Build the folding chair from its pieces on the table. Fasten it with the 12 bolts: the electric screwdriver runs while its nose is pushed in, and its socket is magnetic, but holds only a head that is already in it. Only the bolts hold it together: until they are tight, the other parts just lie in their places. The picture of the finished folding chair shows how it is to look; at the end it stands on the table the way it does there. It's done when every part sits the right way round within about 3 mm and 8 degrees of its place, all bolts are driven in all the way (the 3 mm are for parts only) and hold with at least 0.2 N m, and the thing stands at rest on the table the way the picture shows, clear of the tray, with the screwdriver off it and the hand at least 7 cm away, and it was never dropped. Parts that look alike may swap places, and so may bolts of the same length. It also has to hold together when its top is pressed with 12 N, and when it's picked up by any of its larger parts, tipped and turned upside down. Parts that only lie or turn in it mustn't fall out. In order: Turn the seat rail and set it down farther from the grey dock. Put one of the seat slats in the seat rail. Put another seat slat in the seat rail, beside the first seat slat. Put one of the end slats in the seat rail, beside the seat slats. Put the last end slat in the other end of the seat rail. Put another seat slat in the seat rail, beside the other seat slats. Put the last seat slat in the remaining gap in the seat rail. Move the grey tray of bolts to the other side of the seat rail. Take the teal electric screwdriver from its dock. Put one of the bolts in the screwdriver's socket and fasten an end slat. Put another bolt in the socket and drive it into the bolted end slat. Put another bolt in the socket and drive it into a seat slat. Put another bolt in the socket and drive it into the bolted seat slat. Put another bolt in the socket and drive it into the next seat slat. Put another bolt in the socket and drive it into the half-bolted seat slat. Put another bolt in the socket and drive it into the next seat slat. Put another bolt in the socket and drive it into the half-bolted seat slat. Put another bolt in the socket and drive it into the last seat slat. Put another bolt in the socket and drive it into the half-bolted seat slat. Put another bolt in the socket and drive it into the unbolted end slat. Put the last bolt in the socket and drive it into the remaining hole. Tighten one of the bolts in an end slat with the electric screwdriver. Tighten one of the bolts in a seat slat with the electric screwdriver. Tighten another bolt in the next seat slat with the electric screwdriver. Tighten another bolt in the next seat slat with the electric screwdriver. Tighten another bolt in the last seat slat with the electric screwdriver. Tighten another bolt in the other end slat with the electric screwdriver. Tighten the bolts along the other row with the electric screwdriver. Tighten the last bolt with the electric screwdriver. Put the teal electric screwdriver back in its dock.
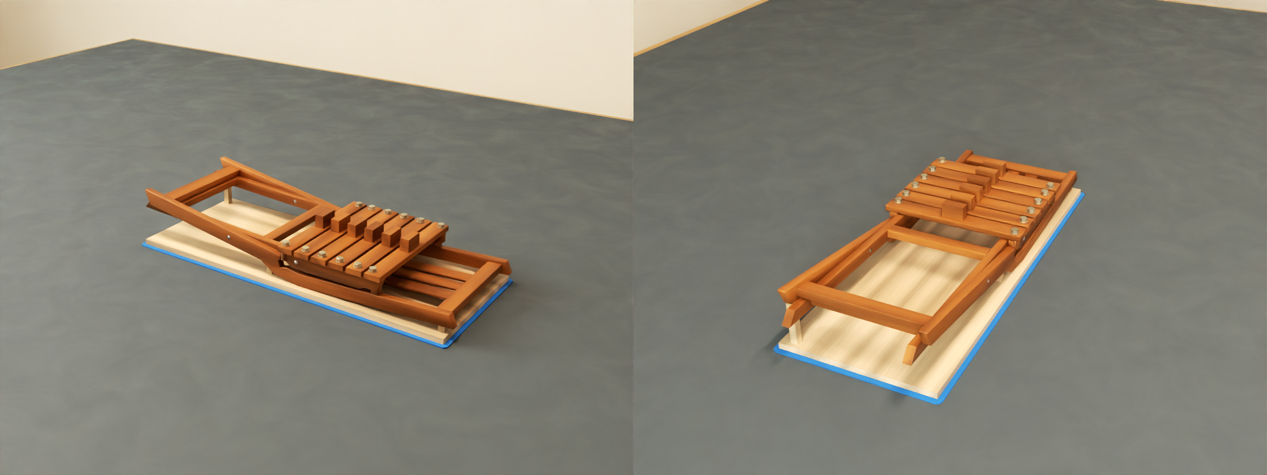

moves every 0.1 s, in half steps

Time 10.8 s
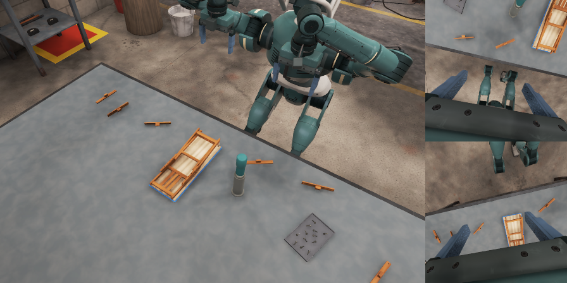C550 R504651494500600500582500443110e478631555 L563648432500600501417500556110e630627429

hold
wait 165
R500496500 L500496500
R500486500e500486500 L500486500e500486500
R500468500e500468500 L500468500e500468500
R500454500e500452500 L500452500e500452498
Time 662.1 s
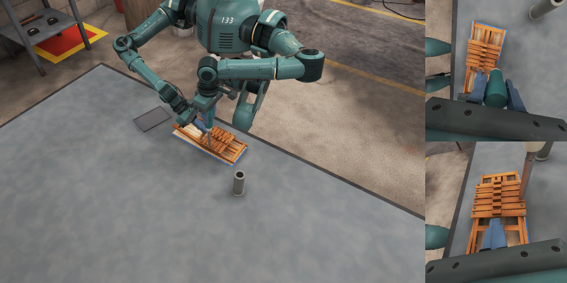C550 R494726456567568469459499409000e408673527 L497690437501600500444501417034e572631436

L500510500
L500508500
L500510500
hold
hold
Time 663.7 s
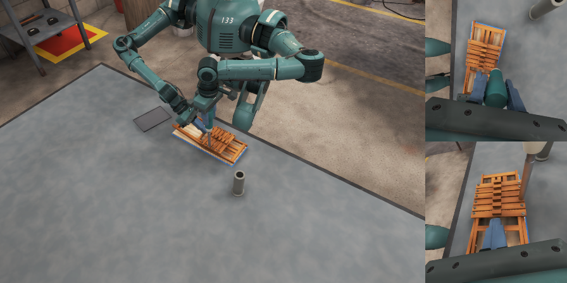C550 R494726456567568469459499409000e408673527 L497690437501600500444500417034e572631436

L500500500
hold
hold
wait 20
L500498500
L500494500
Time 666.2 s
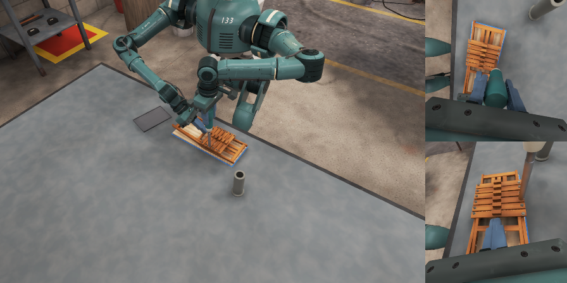C550 R494726456567568469459500409000e408673527 L497690437501600500444500417034e572631436

L500488500
L500484500
L500484500
L500492498
L503496496
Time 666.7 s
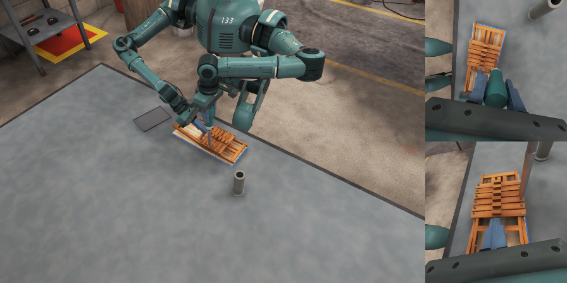C550 R494726456567568469459500409000e408673527 L497687437501600500444501417034e572630436

L507500493
L512502490
L514504490
L512502492
L507502493
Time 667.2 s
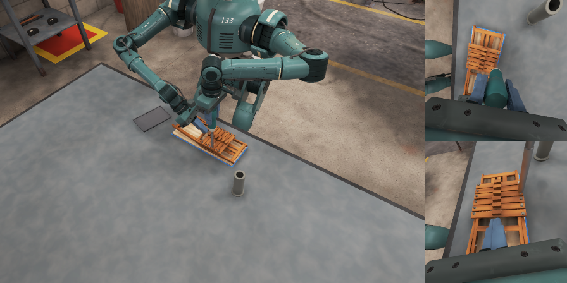C550 R494726456567568469459500409000e408673527 L500688435501600500444501417034e575631436

L503504496
L500504498
L500506500
hold
hold
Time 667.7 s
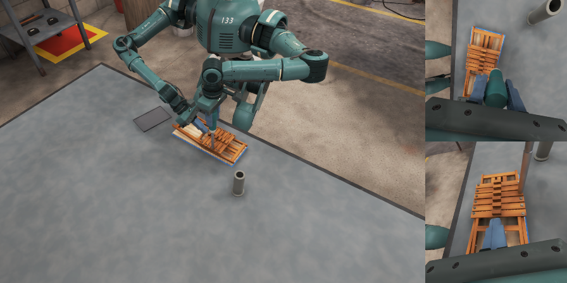C550 R494726456567568469459499409000e408673527 L501689435501600500444501417034e575632436

L500500500
hold
hold
hold
hold
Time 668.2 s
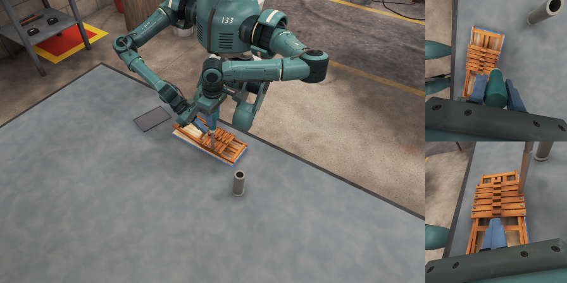C550 R494726456567568469459499409000e408673527 L501689435501600500444501417034e575632436

L500502500
L500504500
L500506500
L500508500
L500510500
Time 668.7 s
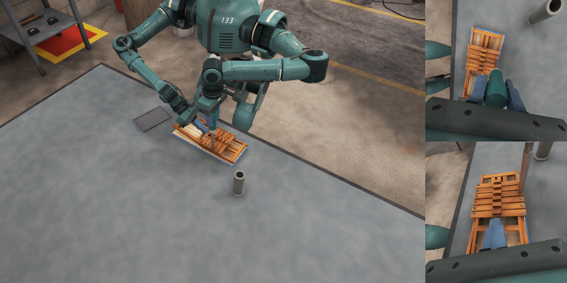C550 R494726456567568469459499409000e408673527 L501690435501600500444500417034e575632436

L500510500
L500510500
L500510500
L500510500
hold
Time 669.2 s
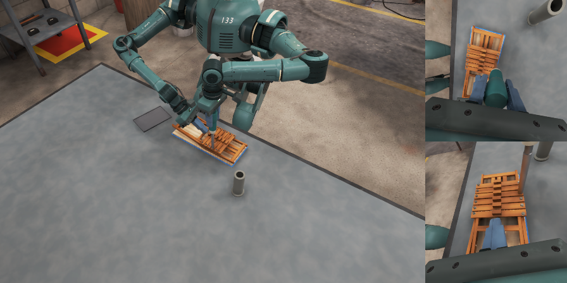C550 R494726456567568469459499409000e408673527 L501690435501600500445500417034e575632436

hold
L500508500
hold
hold
L498508500
hold
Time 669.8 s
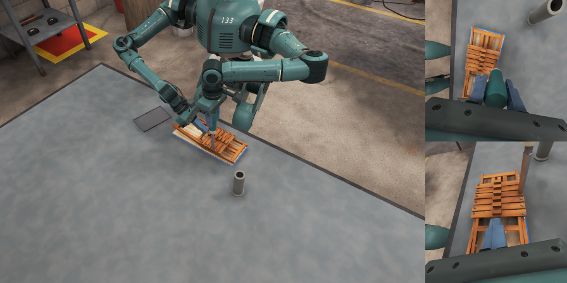C550 R494726456567568469459499409000e408673527 L501690435501600500444500417034e575632436

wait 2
L500506500
L500504500e502494500
L500500500
L500500500
L500502500
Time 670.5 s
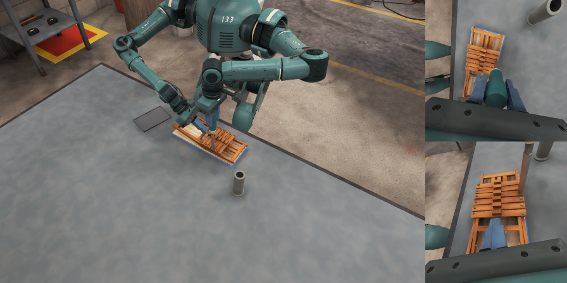C550 R494726456567568469459499409000e409672527 L501690435501600500444500417034e575631436

hold
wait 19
L500500500
L500498500
L500492500
L498486500
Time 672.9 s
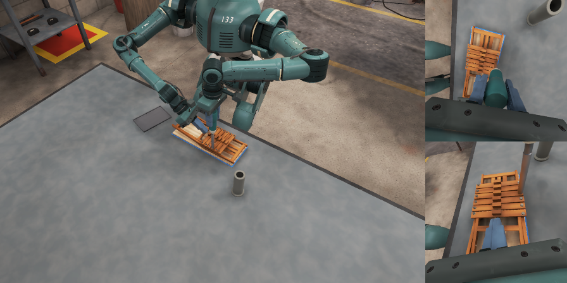C550 R494726456567568469459500409000e409672527 L501690435501600500444500417034e576631436

L498482500
L500488500
L502494498
L505498495
L510500492
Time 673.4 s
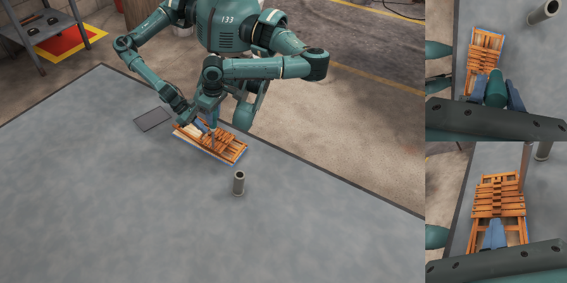C550 R494726456567568469459500409000e409672527 L501687435501600500444501417034e576631436

L514502488
L514504490
L512502492
L507502495
L502504498
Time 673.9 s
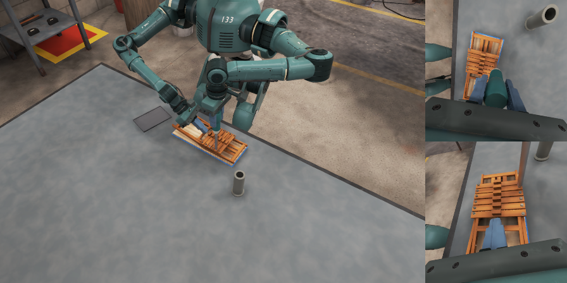C550 R494726456567568469459499409000e409672527 L504688432501600500444501417034e579632437

L500506500
L500506500
hold
hold
hold
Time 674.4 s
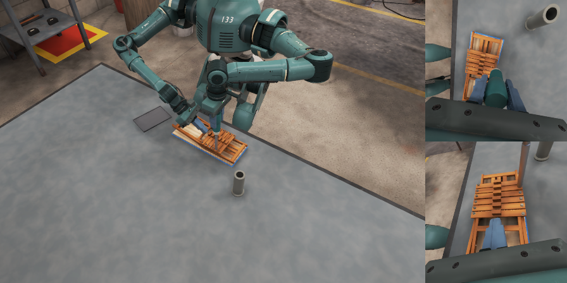C550 R494726456567568469459500409000e409672527 L504689433501600500444500417034e579632437

hold
hold
hold
L498500500
L498502500
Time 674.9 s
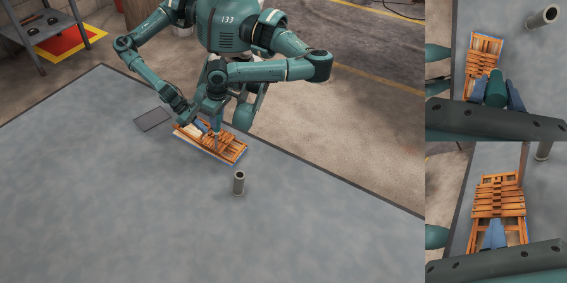C550 R494726456567568469459499409000e409672527 L504689432501600500444500417034e579632437

L500504500
L500506500
L500506500
hold
L500508500
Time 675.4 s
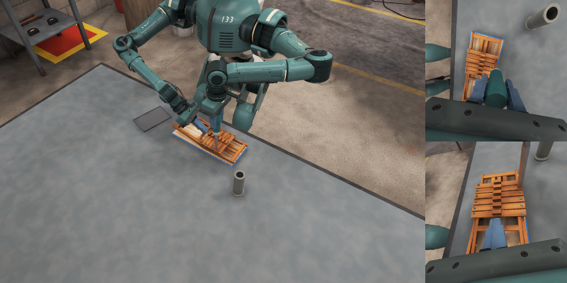C550 R494726456567568469459499409000e409672527 L504690433501600500444500417034e579632437

L500510500
hold
hold
L500508500
hold
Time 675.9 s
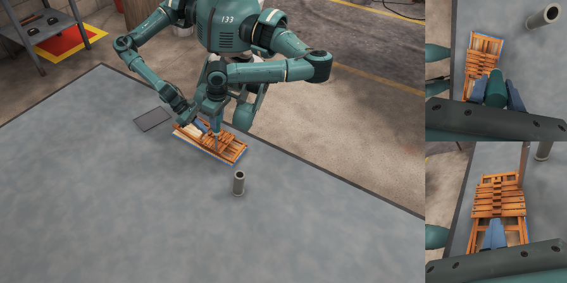C550 R494726456567568469459499409000e409672527 L504690433501600500444500417034e579633437

hold
L500508500
hold
hold
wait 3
L500504500
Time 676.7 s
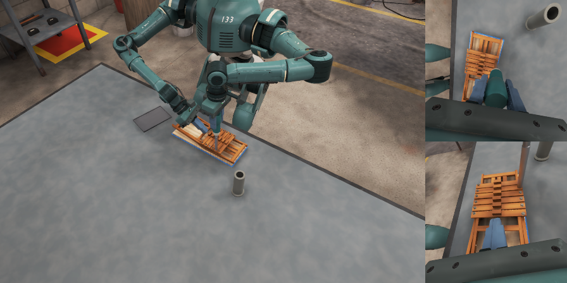C550 R494726456567568469459499409000e409672527 L504690433501600500444500417034e579633437

L500502500
L500500500
L500500500
hold
hold
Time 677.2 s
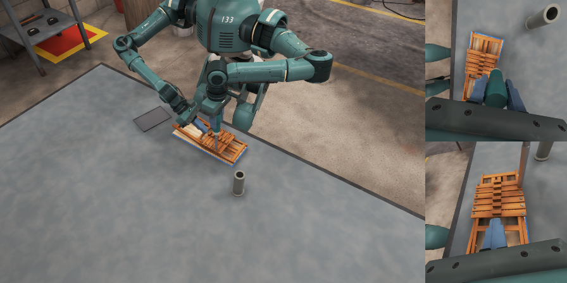C550 R494726456567568469459500409000e409672527 L504690433501600500444500417034e579632437

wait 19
L500500500
L498498500
L498492500
L498486500
L500482500
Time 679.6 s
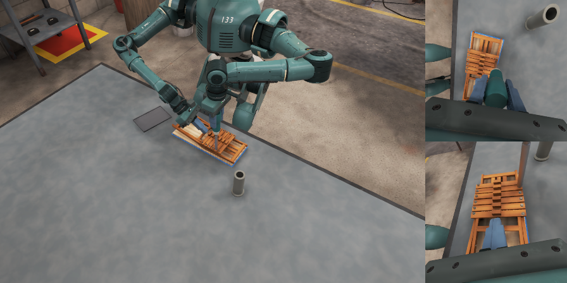C550 R494726456567568469459500409000e409672527 L504688433501600500444501417034e579632437

L500484500
L502492498
L503498496
L507502495
L512504492
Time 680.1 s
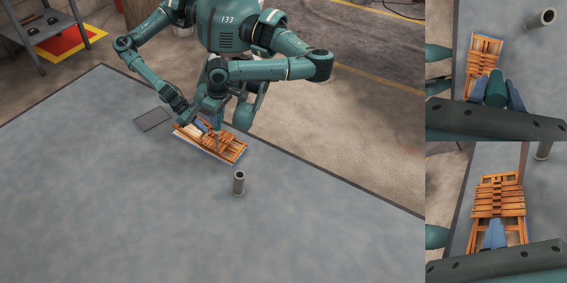C550 R494726456567568469459500409000e409672527 L505687432501600500444501417034e579632437

L512504492
L509502493
L505502495
L503504496
L500506498
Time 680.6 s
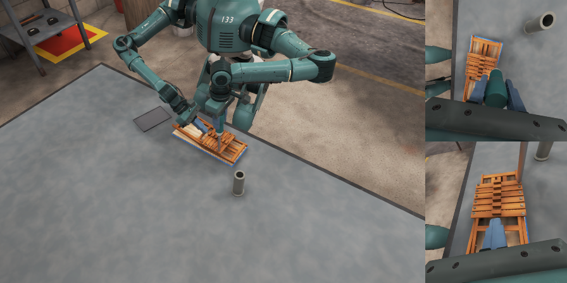C550 R494726456567568469459499409000e409672527 L507689431501600500444501417034e581633437

L500506500
L500504500
hold
hold
hold
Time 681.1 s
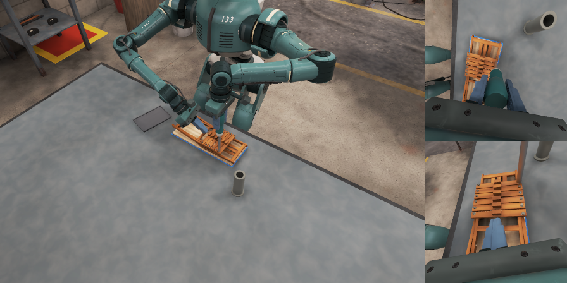C550 R494726456567568469459499409000e409672527 L507689431501600500444501417034e581633437

hold
hold
hold
L500502500
L500504500
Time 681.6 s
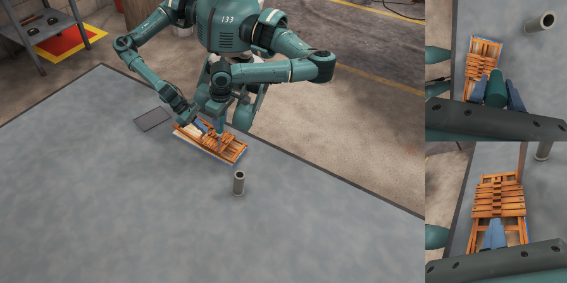C550 R494726456567568469459499409000e409672527 L507689431501600500444500417034e581633437

L500506500
L500508500
L500510500
L500510500
L500510498
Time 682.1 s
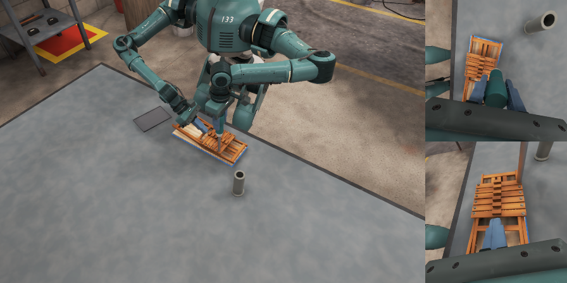C550 R494726456567568469459499409000e409672527 L507690431501600500444500417034e581633437

L500510498
L500508500
L500508500
hold
hold
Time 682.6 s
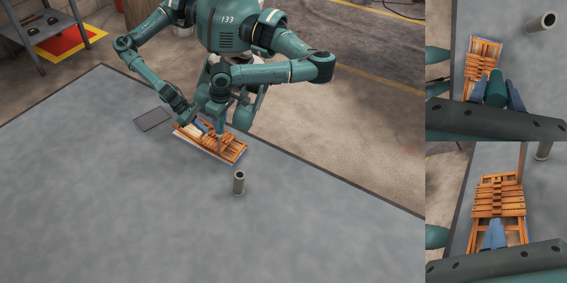C550 R494726456567568469459499409000e409672527 L507690431501600500444500417034e581634437

L500508500
hold
hold
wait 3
L500506500
L500502500
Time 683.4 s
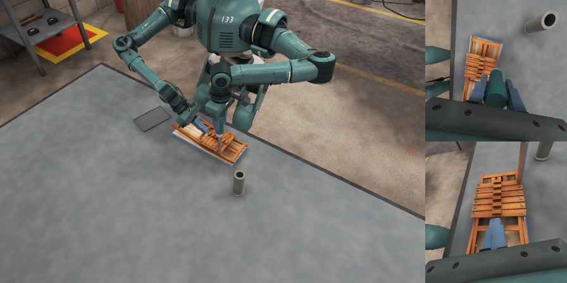C550 R494726456567568469459499409000e409672527 L507690431501600500444500417034e581634437

L500500500
L500498500
hold
hold
hold
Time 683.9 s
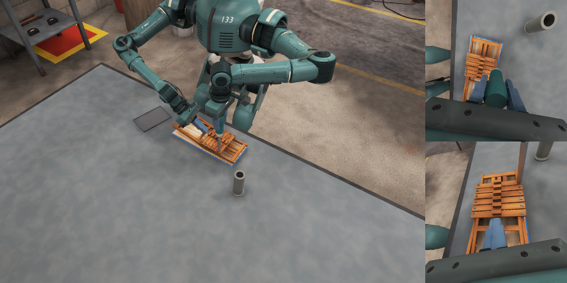C550 R494726456567568469459500409000e409672527 L507690431501600500444500417034e581633437

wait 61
L498498500
L498494500
L500488500
L500482500
L500482500e499488504
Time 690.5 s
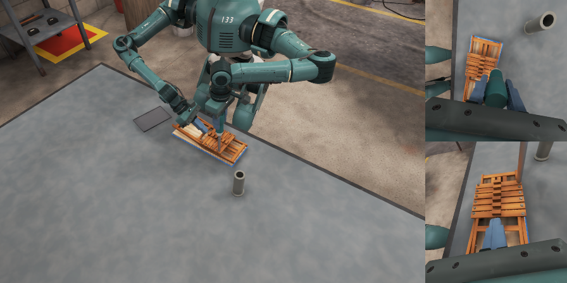C550 R494726456567568469459500409000e409672527 L507688431501600500444501417034e581633437

hold
L500496500
L500498500
hold
hold
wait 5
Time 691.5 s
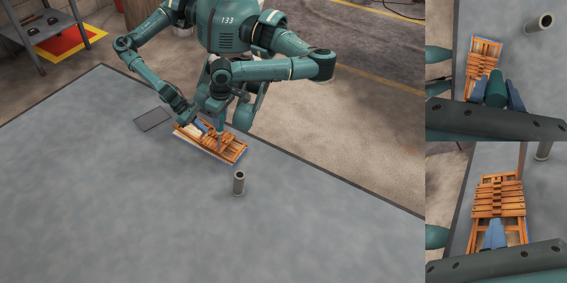C550 R494726456567568469459500409000e408673527 L507687431501600500444501417034e581632438

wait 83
L500498500
R495498505 L500488500
R490488508 L498476500
R482466513 L498454500
R473450518502500502500 L500436500
R460442530503500505500 L503424494
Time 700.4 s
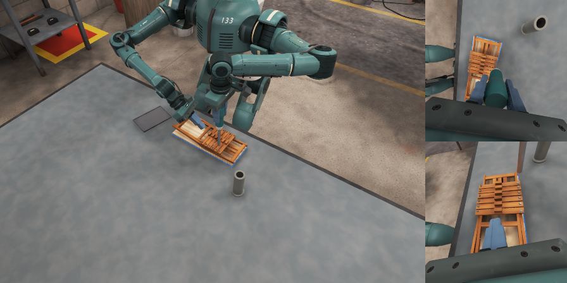C550 R490720459566569470459500409000e405669530 L507679431501600500444501417034e581629438

R448444540505500509500 L506420487
R437452548506500513500 L514430468
R429464557507500516500e462446554 L521448451e505482507
R422474562509500520500 L531472426
R418480565510498522500 L538488411
